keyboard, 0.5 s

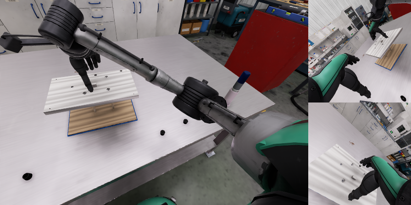R -198 290 363, 6 100 3, -36 -1 93, 96, tips 15 -12 123, 21 106 124, 4 106 126, -13 107 122, -28 104 102. L -410 237 135, 6 94 34, -14 34 -93, 96, tips 15 12 123, 21 -106 124, 4 -106 125, -13 -107 122, -28 -104 102. Base. Head -26 39. Camera 491, 6 74 67, 100 -7 0

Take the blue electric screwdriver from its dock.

R> d52 r16 w5 q5 j1
